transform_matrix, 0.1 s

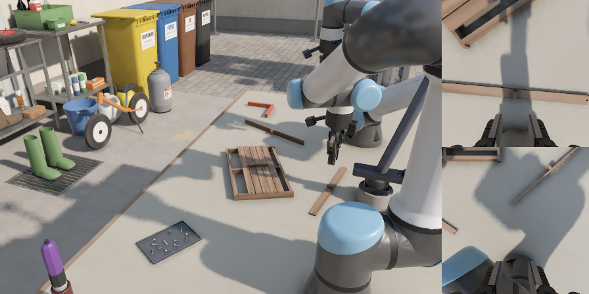R 220 -331 1023, -1 0 -100, 45 -89 0, 30. L 137 -11 888, 0 0 -100, -10 -99 0, 30. Camera 72 1046 1454, 34 -82 -47, -93 -38 -2
right matrix: 0.895 0.446 -0.007 0.220 0.446 -0.895 0.002 -0.331 -0.005 -0.005 -1.000 1.023; gripper: 0.030
left matrix: 0.995 -0.101 -0.002 0.137 -0.101 -0.995 0.001 -0.011 -0.002 -0.001 -1.000 0.888; gripper: 0.030

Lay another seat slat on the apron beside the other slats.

right matrix: 0.895 0.446 -0.007 0.219 0.446 -0.895 0.002 -0.331 -0.005 -0.005 -1.000 1.023
left matrix: 0.982 -0.187 -0.001 0.132 -0.187 -0.982 0.001 -0.011 -0.002 -0.001 -1.000 0.865
